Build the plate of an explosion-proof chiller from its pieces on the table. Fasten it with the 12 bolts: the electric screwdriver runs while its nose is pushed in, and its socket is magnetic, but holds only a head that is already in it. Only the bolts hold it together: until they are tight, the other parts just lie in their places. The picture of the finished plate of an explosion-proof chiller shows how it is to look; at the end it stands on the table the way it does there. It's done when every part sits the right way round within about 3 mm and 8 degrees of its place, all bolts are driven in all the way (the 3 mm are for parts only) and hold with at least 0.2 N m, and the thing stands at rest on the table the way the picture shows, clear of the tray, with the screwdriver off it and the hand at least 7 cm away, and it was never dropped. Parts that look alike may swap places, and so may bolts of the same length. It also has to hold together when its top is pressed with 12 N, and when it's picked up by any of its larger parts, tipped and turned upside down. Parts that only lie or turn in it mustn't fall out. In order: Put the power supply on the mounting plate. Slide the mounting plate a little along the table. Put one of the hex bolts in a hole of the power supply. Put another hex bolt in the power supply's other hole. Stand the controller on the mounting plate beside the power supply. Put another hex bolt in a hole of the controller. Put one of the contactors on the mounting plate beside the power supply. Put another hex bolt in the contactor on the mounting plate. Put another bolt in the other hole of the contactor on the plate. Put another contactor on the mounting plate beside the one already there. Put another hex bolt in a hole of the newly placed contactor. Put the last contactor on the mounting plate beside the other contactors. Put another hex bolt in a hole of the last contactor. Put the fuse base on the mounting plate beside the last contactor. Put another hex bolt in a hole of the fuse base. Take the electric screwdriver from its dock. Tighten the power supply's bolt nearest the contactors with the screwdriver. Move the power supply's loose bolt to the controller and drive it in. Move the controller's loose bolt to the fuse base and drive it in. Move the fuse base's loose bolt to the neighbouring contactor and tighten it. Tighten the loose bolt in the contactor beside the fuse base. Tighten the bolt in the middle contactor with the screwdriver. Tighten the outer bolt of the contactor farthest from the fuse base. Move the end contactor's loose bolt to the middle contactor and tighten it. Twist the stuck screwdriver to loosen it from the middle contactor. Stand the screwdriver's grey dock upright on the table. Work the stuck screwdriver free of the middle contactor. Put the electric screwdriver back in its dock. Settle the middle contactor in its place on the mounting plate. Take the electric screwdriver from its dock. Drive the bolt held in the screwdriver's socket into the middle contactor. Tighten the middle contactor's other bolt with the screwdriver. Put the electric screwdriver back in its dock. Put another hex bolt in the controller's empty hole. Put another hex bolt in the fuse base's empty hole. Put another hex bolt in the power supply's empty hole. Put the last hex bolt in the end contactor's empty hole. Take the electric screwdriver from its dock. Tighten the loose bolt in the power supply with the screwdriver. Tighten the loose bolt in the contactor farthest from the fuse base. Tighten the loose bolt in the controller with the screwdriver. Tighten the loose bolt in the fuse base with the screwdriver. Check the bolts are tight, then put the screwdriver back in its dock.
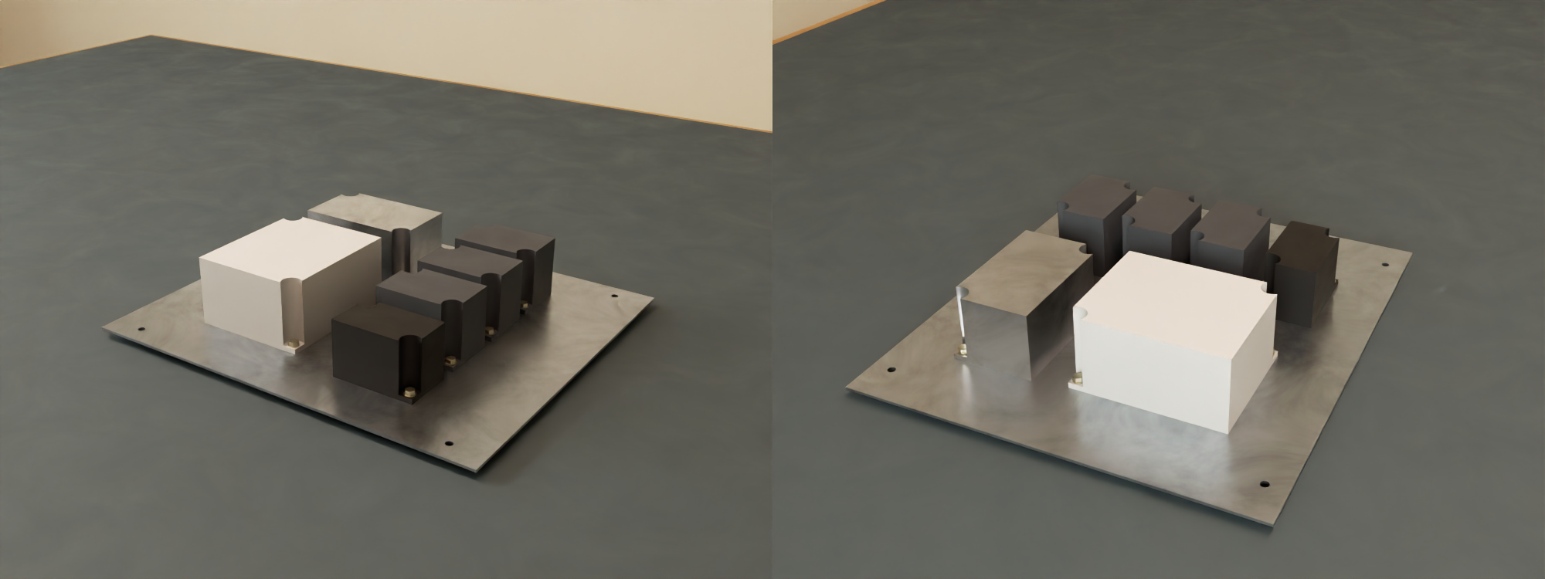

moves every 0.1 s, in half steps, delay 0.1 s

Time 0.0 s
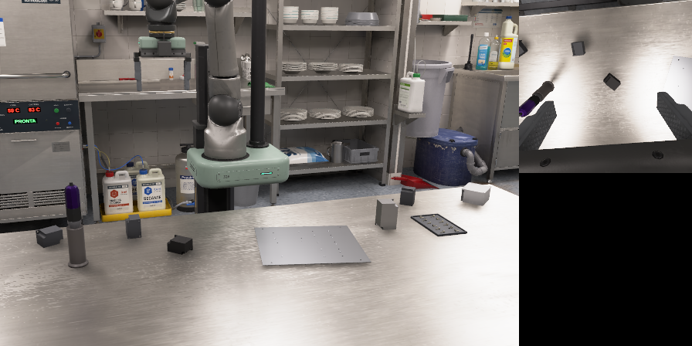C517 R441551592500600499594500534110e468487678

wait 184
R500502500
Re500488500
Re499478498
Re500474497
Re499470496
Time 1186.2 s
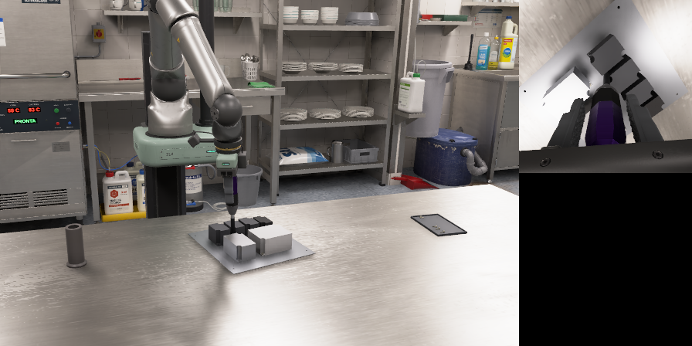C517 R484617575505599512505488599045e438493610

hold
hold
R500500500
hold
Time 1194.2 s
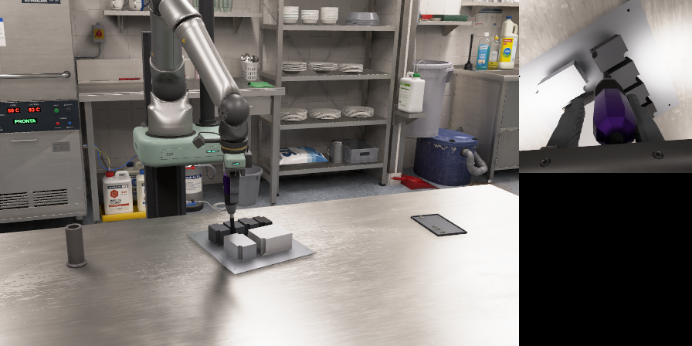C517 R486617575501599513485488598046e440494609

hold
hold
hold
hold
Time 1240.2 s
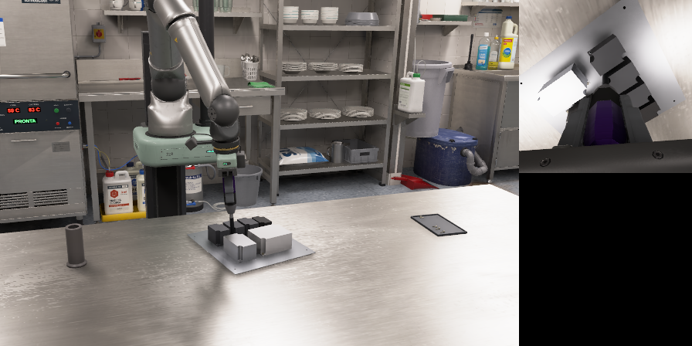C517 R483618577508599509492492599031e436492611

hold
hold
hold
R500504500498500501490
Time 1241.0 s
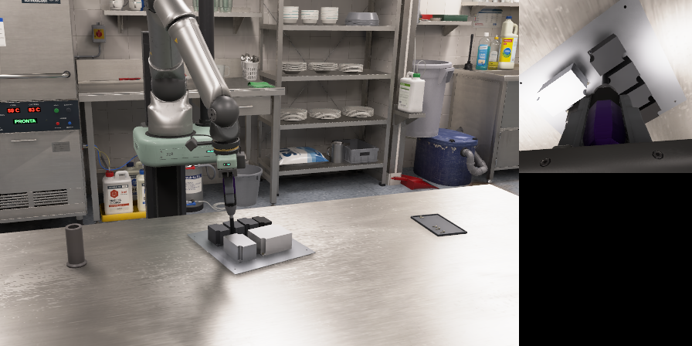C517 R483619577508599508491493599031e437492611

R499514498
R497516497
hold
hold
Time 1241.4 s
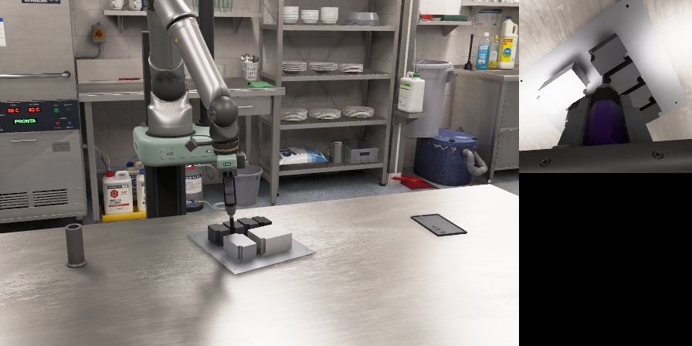C517 R483619577509599506491494599031e437492611

R496516495
R496518495505504503490
R496518495504504505490
R496518495507504505490
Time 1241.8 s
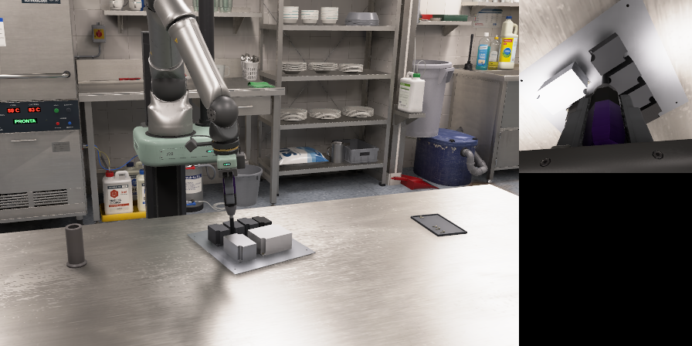C517 R483619577509599506491495599032e437492611

R496518495507504505490
R496516495505504503490
hold
hold
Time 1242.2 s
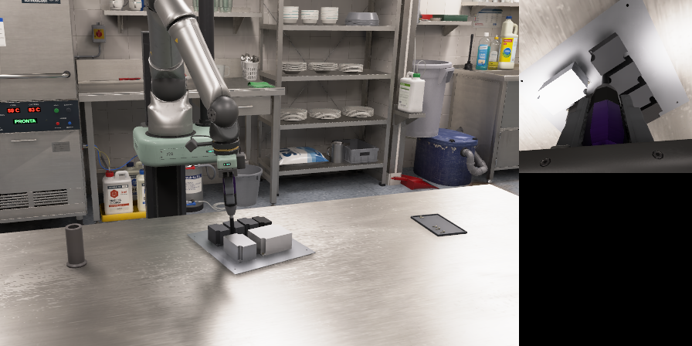C517 R483619577509599506491495599033e437492611

hold
hold
hold
hold
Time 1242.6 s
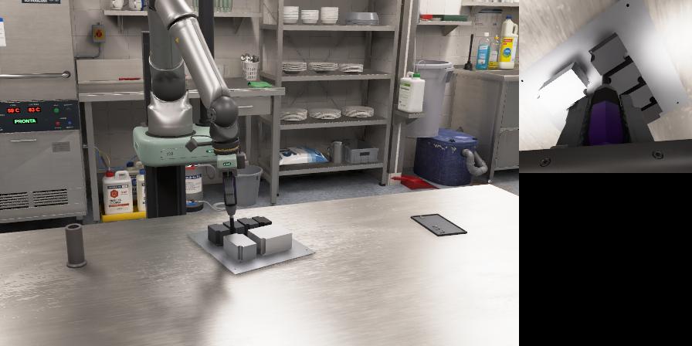C517 R483619577509599505491495599033e437492611

hold
hold
hold
hold
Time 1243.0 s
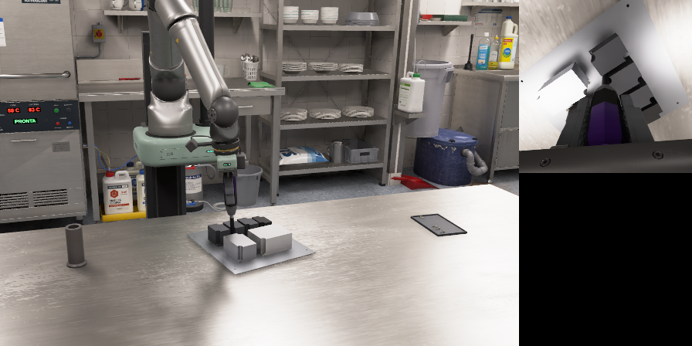C517 R484619577509599506491495599033e437492611

hold
hold
hold
hold
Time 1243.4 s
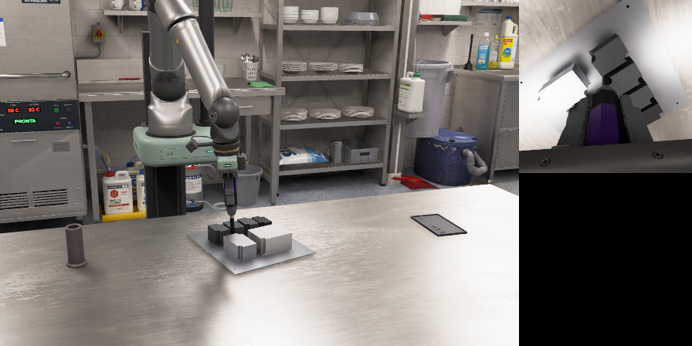C517 R483620576508599507491494599033e437492610

hold
hold
hold
hold
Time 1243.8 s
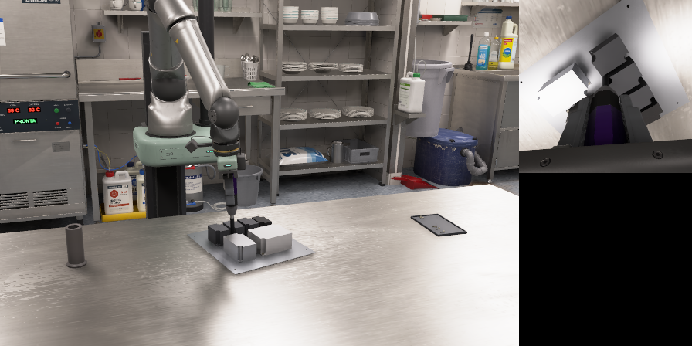C517 R484620577508599506491494599031e437492610

hold
R496510498
hold
R496504498
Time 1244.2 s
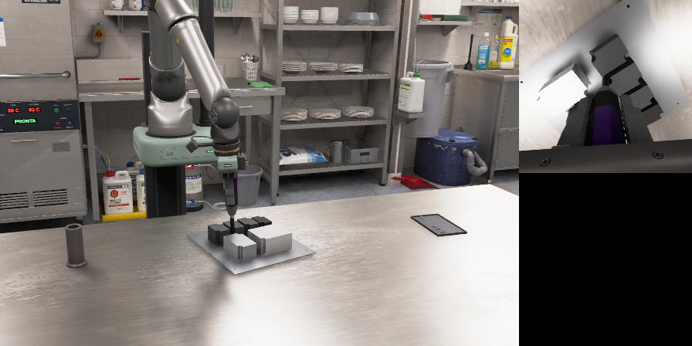C517 R484620577508600506491495599032e438492611

R495500497
R496496498506504500490
R497494497506504500490
R497496497506502500490
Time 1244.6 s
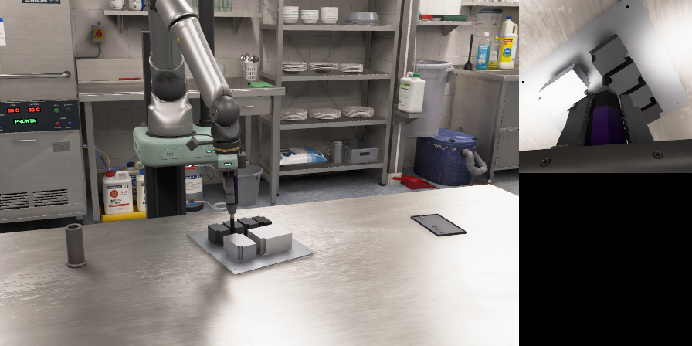C517 R484619577507600506492495600033e438491612

hold
R497496497
hold
hold
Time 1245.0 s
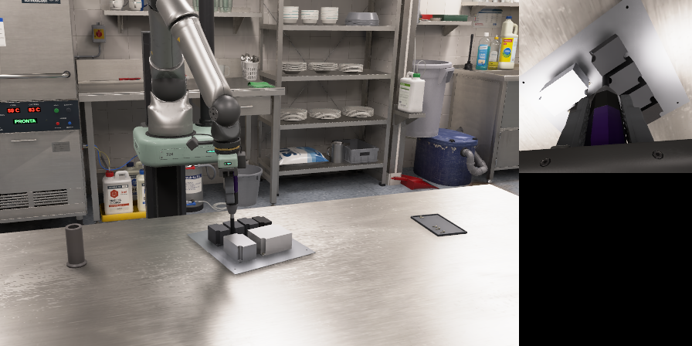C517 R484619577507600505492495600033e438491612

hold
hold
hold
R497498497
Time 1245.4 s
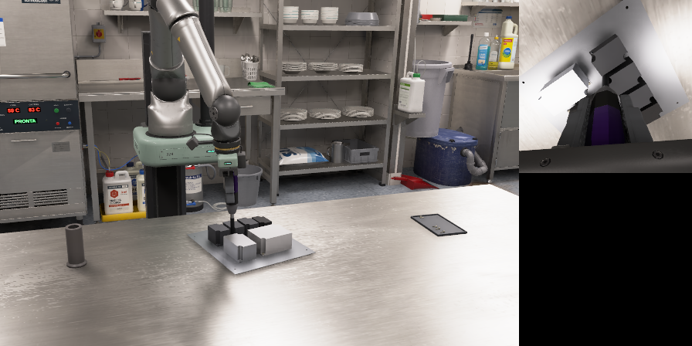C517 R483619577507600506492495600032e438491612

hold
hold
hold
hold
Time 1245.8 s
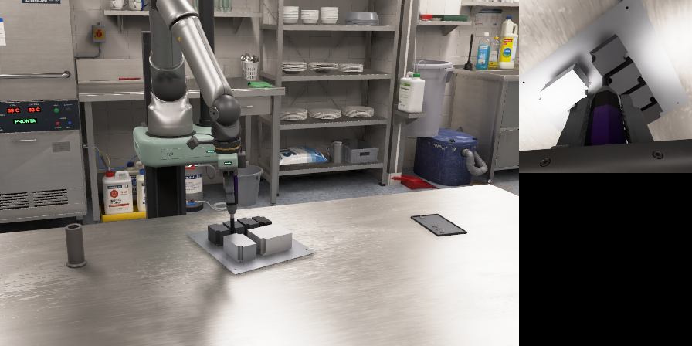C517 R483618577507600505492495600033e438491612

R497500497507502499518
hold
hold
hold
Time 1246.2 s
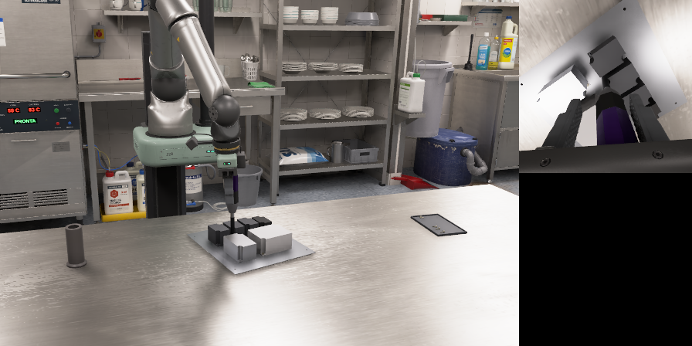C517 R483619577507600507492493599052e438491612

hold
hold
R502498493502500499500
hold
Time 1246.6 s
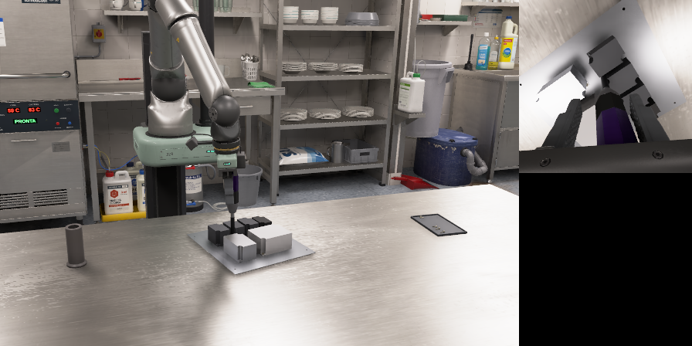C517 R483619577507599508492493599052e438491611

hold
hold
hold
hold
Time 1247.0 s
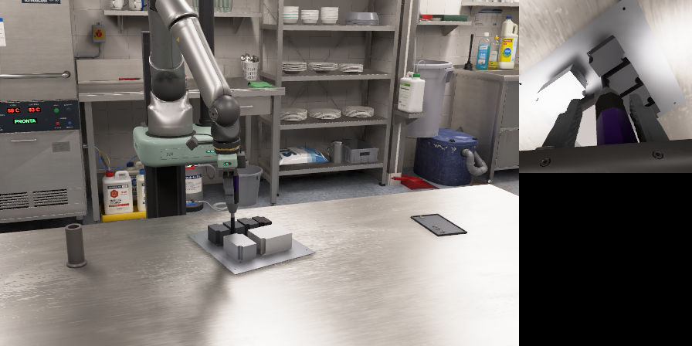C517 R483619577507599507492493599052e438491611

hold
hold
hold
hold
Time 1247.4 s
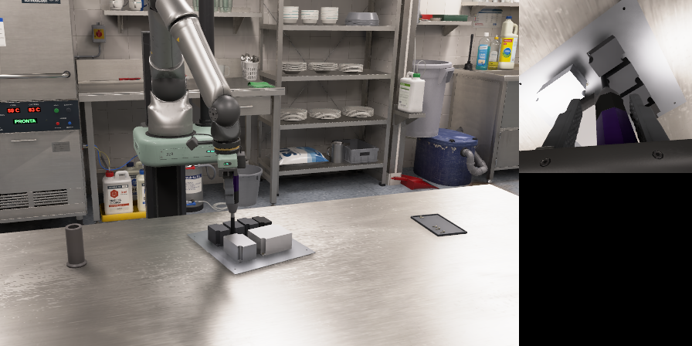C517 R483619577507599507492493599051e438491611

R499498493
hold
hold
R501498492
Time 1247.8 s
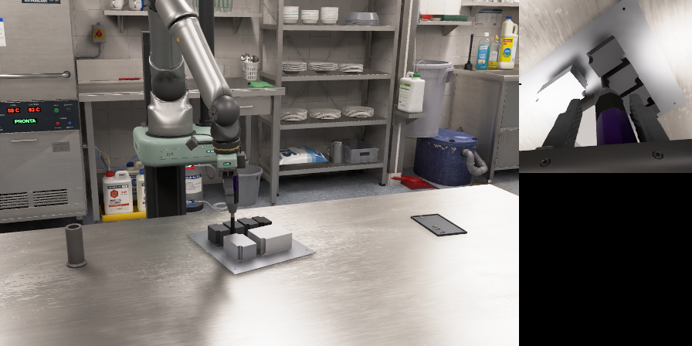C517 R483619577507599508492493599052e438491611

hold
hold
hold
hold
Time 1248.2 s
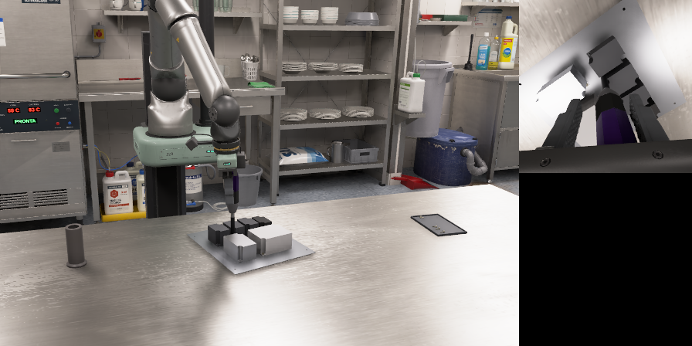C517 R483619577507599508492493599052e437491611

hold
hold
hold
hold
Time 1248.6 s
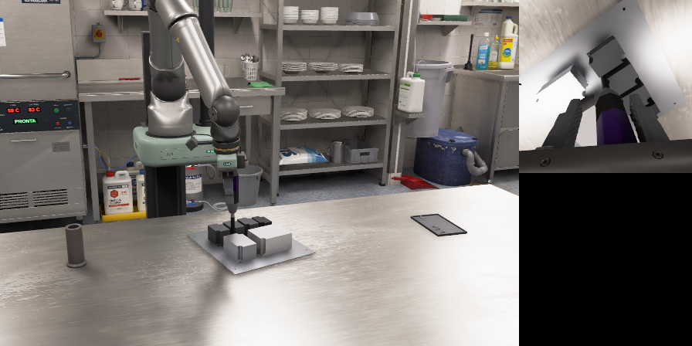C517 R483619577507599507492493599052e437491611

hold
hold
hold
hold
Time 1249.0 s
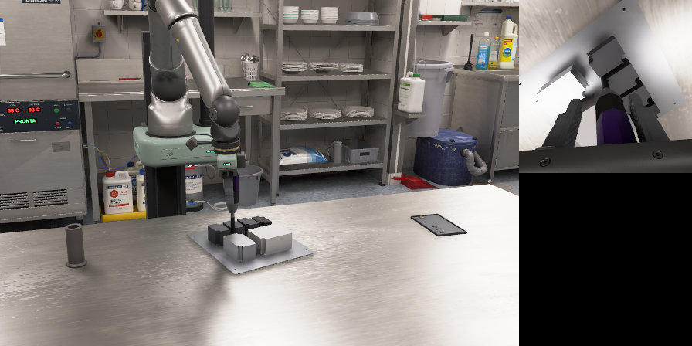C517 R483619577507599507492493599052e437491611

hold
hold
hold
hold
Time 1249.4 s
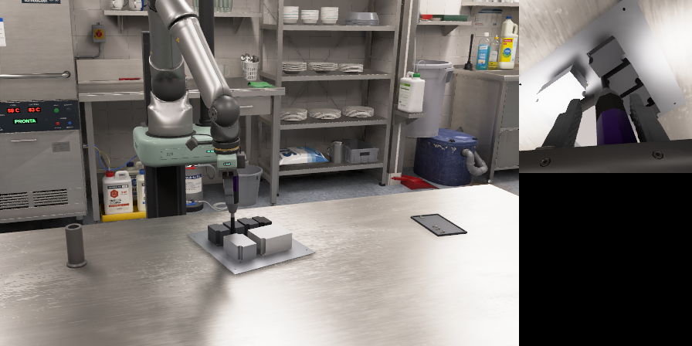C517 R483619577507599507492493599052e437491611

hold
hold
hold
hold
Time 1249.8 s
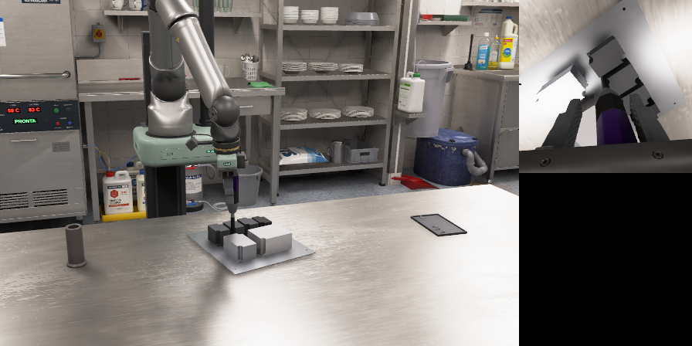C517 R483619577507599508492493599052e438491611

hold
hold
hold
hold
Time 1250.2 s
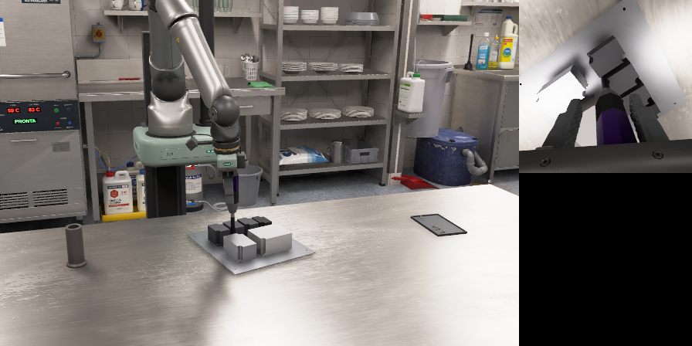C517 R483619577507599507492493599052e437491611

hold
hold
hold
hold
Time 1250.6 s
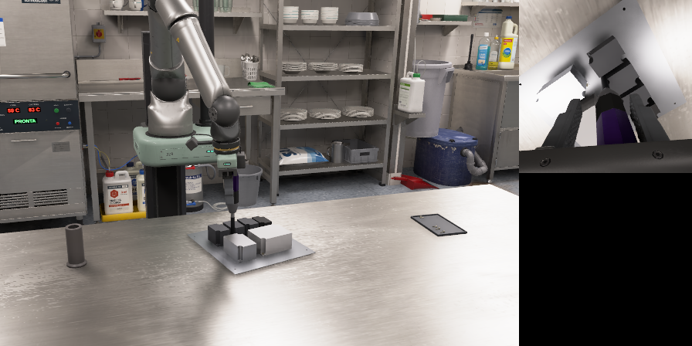C517 R483619577507599507492493599052e438491611

R502498493502502499528
hold
hold
hold
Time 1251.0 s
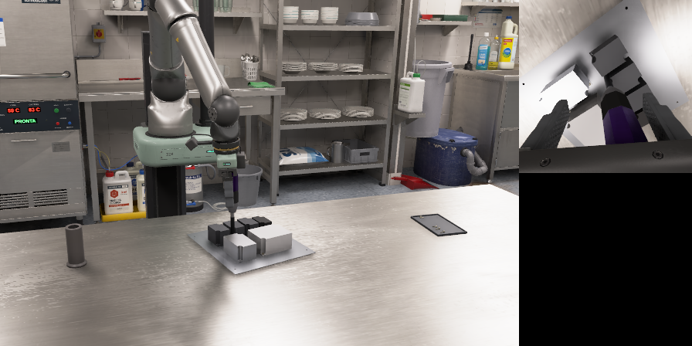C517 R483618576507599507493493599080e437492611

hold
hold
hold
hold
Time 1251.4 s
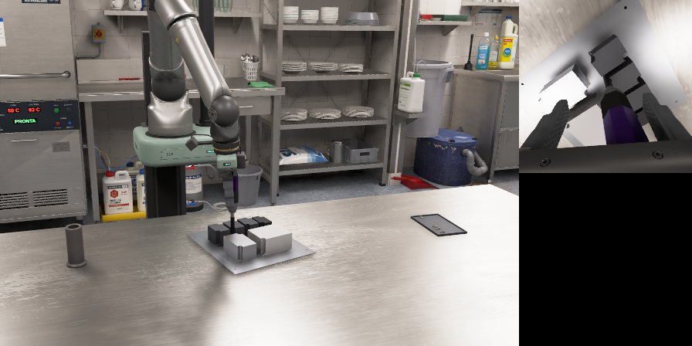C517 R483618576507599508493493599080e437492611

hold
hold
hold
hold
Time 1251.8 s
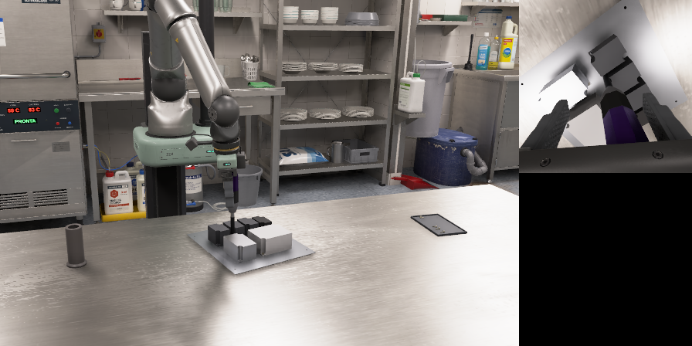C517 R483618576507599508493492599080e437492611

hold
hold
hold
hold
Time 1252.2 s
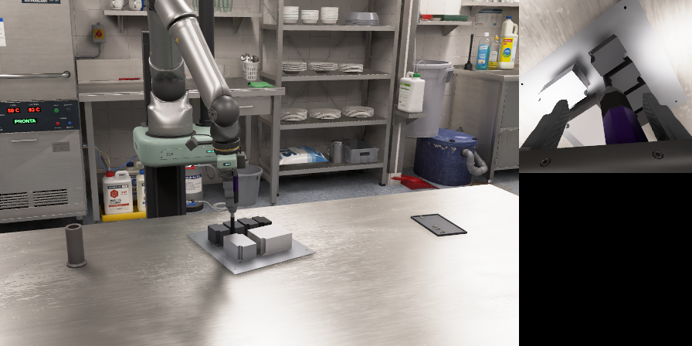C517 R483618576507599508493492599080e437492611

hold
hold
hold
hold
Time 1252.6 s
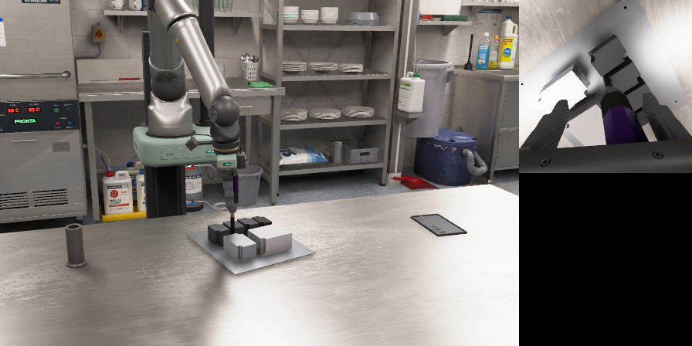C517 R483618576507599508493492599080e437492611

hold
hold
hold
hold
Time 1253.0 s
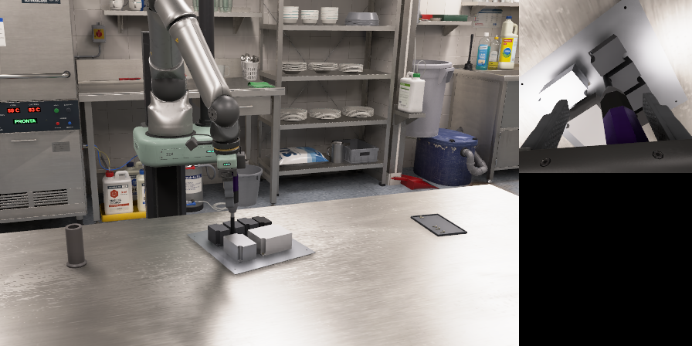C517 R483618576507599508493492599080e437492611

hold
hold
hold
hold
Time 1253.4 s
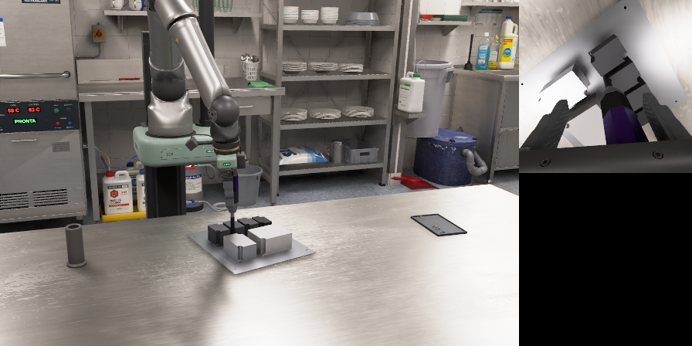C517 R483618576507599508493492599080e437492611

hold
hold
hold
hold
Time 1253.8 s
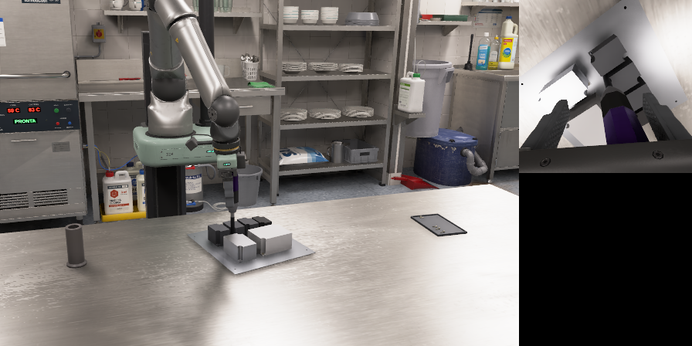C517 R483618576507599508493492599080e437492611

hold
hold
hold
hold
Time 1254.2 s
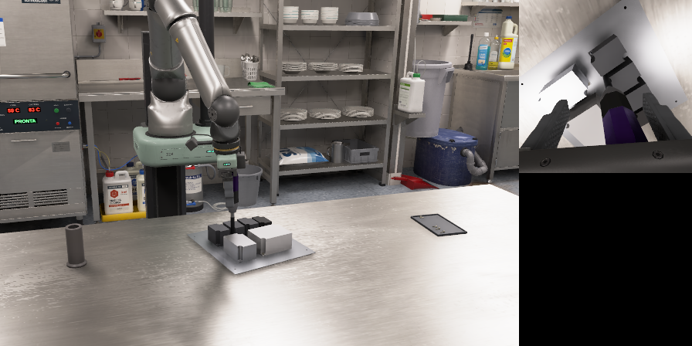C517 R483618576507599508493492599080e437492611

hold
hold
hold
hold
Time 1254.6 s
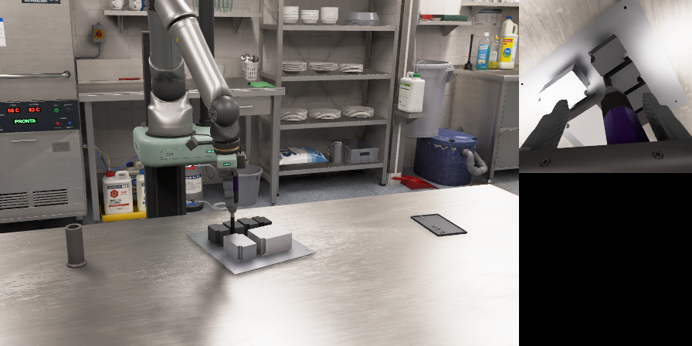C517 R483618576507599508493492599080e437492611

hold
hold
hold
hold
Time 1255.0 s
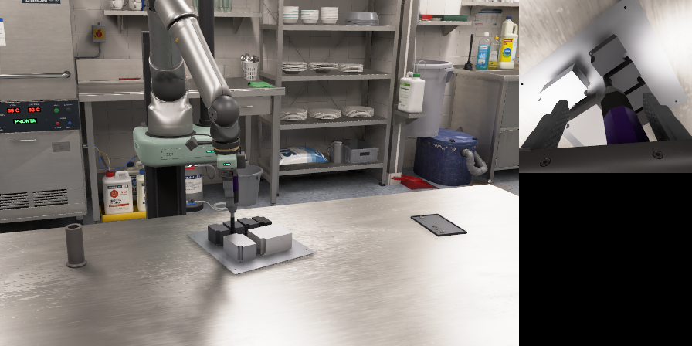C517 R483618576507599508493492599080e437492611

hold
hold
hold
hold
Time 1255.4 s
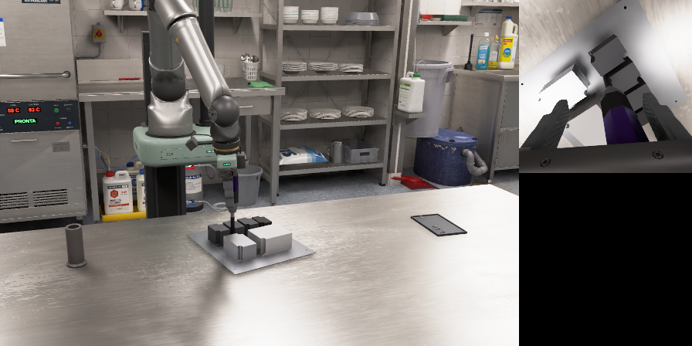C517 R483618576507599508493492599080e437492611

hold
hold
hold
hold
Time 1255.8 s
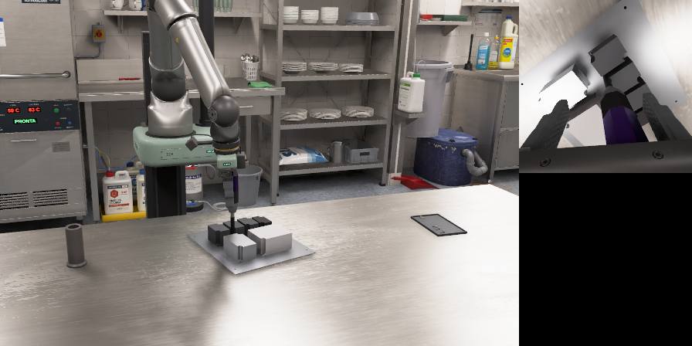C517 R483618576507599508493492599080e437492611

hold
hold
hold
hold
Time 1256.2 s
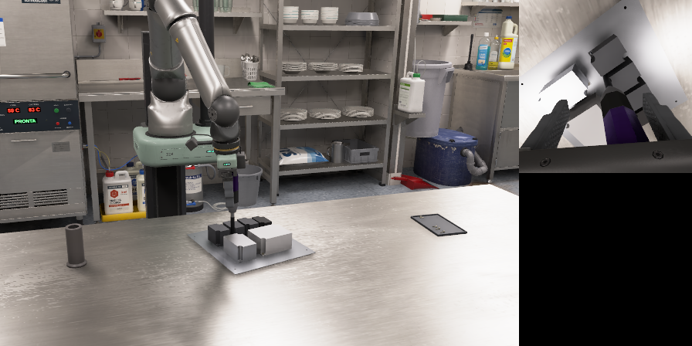C517 R483618576507599508493492599080e437492611

hold
hold
hold
hold
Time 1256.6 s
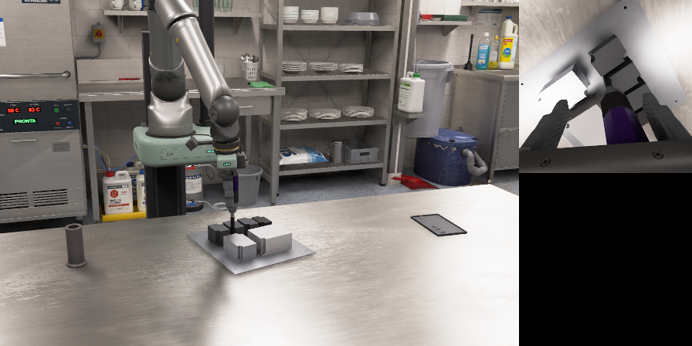C517 R483618576507599508493492599080e437492611

hold
hold
hold
hold
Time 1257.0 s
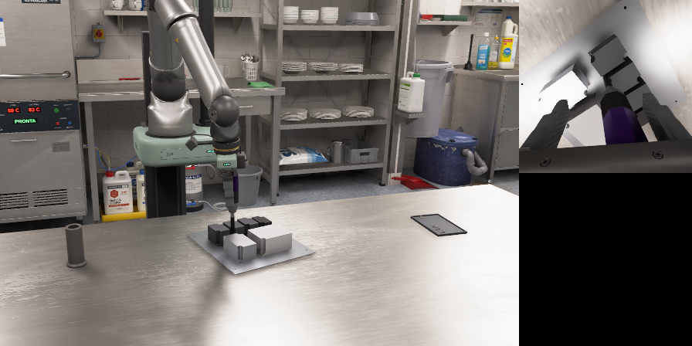C517 R483618576507599508493492599080e437492611

hold
hold
hold
hold
